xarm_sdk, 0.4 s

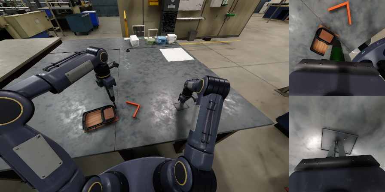R 532 -427 17, 0 0 -100, -44 90 0, 9. L 495 124 282, -1 0 -100, -76 -66 0, 30. Base. Head -9 46. Camera 53 -13 685, 68 -11 -72, -16 -99 0
right.set_servo_cartesian([531.9, -426.7, 16.7, -179.9, 0.2, -153.7])
right.set_gripper_position(71)
left.set_servo_cartesian([495.2, 123.7, 281.8, 179.8, 0.2, -49.0])
left.set_gripper_position(233)
base.move(0.0, 0.0, 0.0)
head.move(-9.1, 46.0)

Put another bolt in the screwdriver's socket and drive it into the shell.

right.set_servo_cartesian([531.8, -426.2, 15.5, -179.8, 0.4, -153.7])
right.set_gripper_position(1)
left.set_servo_cartesian([495.3, 123.6, 282.7, 179.8, 0.2, -49.0])
left.set_gripper_position(2)
base.move(-0.1, -0.2, 0.0)
